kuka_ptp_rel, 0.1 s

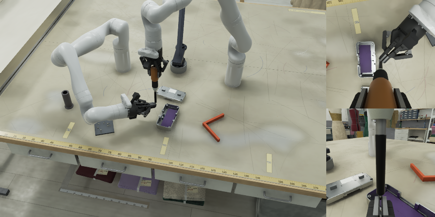R joints -18 79 -46 76 -18 78 -53, 435 -62 103, -62 74 -24, 77 64 0, 2. L joints 45 29 -1 67 1 84 -38, 420 -43 313, 0 0 -100, -15 -99 0, 36. Camera 1592 259 1328, -68 -15 -72, -21 98 -1

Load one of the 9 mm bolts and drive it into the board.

R: GRIP(0.0)
L: GRIP(0.5)
